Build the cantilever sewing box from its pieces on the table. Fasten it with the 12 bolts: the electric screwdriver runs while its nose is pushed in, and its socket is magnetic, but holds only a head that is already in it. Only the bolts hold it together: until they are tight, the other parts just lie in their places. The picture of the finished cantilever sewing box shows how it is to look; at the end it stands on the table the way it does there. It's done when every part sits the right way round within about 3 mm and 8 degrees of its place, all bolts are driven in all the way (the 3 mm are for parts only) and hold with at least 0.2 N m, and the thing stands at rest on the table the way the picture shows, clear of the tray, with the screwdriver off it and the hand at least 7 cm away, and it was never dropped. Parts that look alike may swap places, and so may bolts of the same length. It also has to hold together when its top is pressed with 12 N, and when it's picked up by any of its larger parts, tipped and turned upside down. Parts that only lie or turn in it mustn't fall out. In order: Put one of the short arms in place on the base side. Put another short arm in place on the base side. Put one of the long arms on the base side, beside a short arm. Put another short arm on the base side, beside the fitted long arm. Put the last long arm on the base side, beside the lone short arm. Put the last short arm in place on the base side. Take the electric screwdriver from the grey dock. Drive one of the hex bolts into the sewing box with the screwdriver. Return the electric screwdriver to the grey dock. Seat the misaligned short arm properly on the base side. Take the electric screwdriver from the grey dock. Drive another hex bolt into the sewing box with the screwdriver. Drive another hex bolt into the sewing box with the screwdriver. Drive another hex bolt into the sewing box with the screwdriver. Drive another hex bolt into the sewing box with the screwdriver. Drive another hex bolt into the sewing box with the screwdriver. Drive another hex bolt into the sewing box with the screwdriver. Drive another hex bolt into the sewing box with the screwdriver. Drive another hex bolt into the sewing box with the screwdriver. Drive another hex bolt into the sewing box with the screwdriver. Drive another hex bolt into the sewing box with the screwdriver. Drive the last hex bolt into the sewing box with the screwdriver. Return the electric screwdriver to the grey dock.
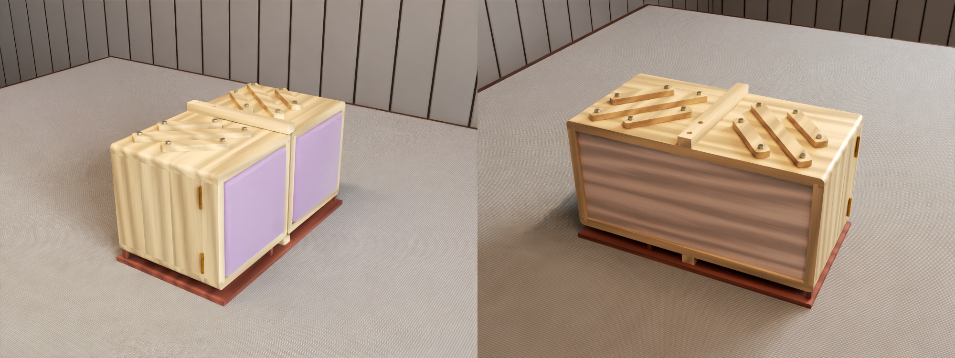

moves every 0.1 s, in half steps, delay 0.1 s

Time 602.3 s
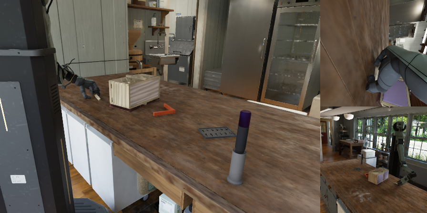C519 R392605597557570457560500580025t522526629i522587630m508553589r487548580e368551513

R489482510t500503499i500497499m500500499r500500499
R494470506502500501500t500507498i501493498m500500496r500500497
R508456495506500506500t501513496i502488495r500500496
R519458484510502514500t501518494i503483493m500500496
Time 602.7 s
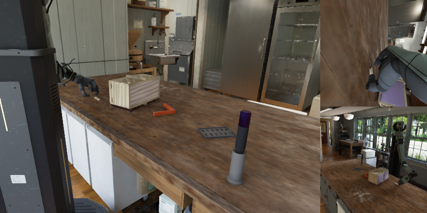C519 R390600599557571458560500580020t522529628i523583630m508553588r487549578e367550515

R525476478517504522500t501515495i502486495m500500496r500500497
R526492476519504526500t501510498i501492499m500500496r500500497
R526498476521504527500t499488505i498511506m500500503r500500505
R525498478521502527500t498485506m500500503r500500506
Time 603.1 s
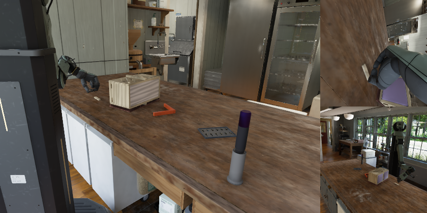C519 R394595595544583466561500579000t524547623i526566624m508553582r487549574e373556505

R527498479521502527500i498511505
R527498479521504527500i499504502m499500504
R527498479521504527500
R527500479524504526500
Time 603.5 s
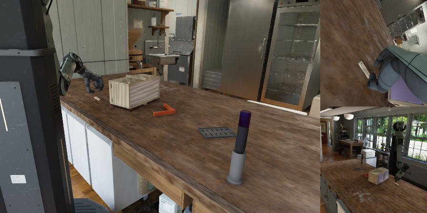C519 R399595591524595480563500578014t522533628i523579630m508553586r487549580e380561493

R526500476524504526500
R528502475522502525500
R526502476522502525500
R525502478522504525500
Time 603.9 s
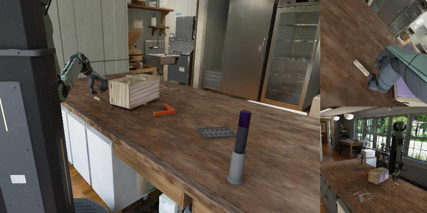C519 R404595586504600497565500576015t522532628i523580631m507553589r487549580e384565480

R525502478522504525500
R522502480520502522500
R514500485515502514500
R507500493509502508500
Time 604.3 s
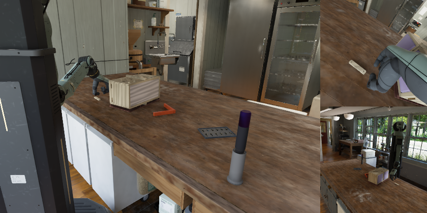C519 R408596582485598513566500575015t522532628i523580631m507553589r487549580e385566468

hold
hold
hold
hold
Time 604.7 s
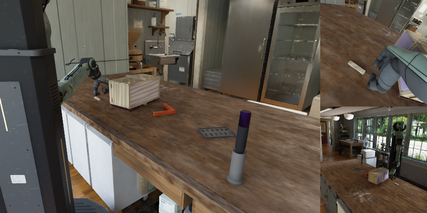C519 R409596582481597517567500574015t522532628i523580631m507553589r487549580e385566466

hold
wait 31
R497502505500502500500
R487506513500506500500
R473512528500512500500
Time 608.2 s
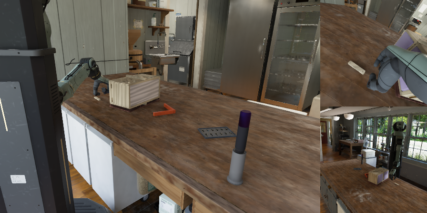C519 R409596582482597517567500574015t522532628i523580631m507553589r487549580e385566466

R460520546500520500500
R456532548500522500500
R460540541500518500500
R474536526500510500500
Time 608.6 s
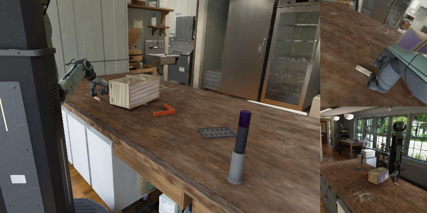C519 R401601590484597519576500565015t522532628i523580631m507553589r487549580e384566473

R489524510
R498514499
R501508498
hold
